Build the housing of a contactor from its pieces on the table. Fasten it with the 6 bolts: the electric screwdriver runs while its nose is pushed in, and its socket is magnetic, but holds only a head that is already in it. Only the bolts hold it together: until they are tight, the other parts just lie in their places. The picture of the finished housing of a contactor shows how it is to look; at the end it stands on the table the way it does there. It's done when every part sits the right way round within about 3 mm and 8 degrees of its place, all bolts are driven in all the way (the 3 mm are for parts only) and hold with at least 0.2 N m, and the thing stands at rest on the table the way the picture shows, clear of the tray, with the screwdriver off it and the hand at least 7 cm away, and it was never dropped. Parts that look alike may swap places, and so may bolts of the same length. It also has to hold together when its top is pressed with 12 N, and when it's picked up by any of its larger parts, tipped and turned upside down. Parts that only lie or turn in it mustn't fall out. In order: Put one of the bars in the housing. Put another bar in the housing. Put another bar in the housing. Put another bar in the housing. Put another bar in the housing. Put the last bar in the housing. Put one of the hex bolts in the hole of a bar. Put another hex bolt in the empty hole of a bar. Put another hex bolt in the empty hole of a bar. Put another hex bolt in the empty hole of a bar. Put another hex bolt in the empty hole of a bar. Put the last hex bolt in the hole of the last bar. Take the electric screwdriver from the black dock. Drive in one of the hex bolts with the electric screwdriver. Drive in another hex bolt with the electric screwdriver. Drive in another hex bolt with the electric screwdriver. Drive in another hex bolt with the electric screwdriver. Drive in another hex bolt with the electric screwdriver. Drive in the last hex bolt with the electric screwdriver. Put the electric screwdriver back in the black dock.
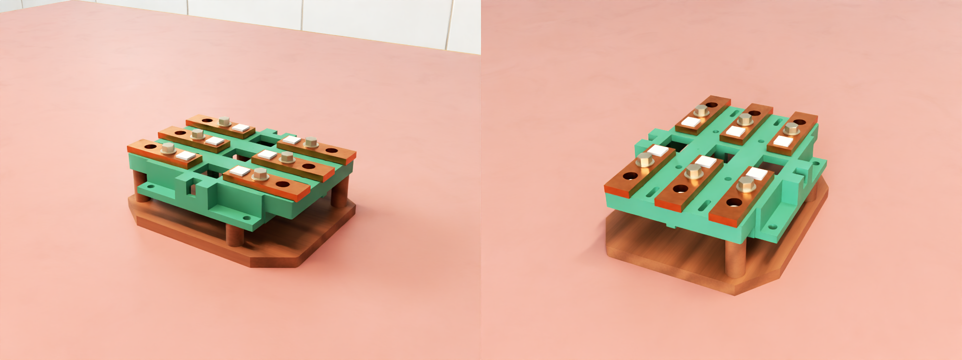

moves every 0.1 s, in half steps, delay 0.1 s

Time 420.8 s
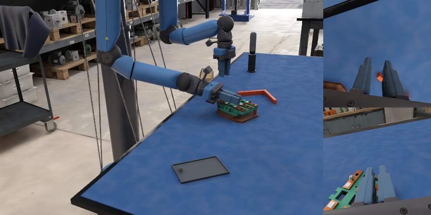C523 R567618533586521453452499413010e444574561 L566617609500600499582501558022e505575659

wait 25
R498502501
R498504501498500501500
R498506501
R500506500
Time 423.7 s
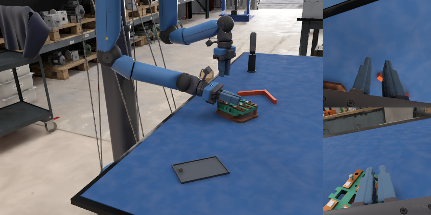C523 R566619533585521452452499413010e444574561 L566617609500600499582501558022e505575659

R500504500
R500502500
R497502499
R496502498
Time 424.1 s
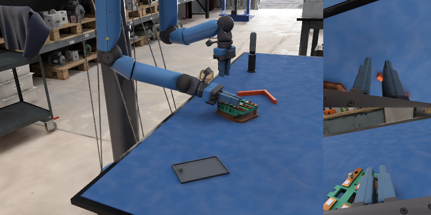C523 R566620533585521452452498412010e444574561 L566617609500600499582501558022e505575659

R499502498500500500500
R502502499
hold
R500502500
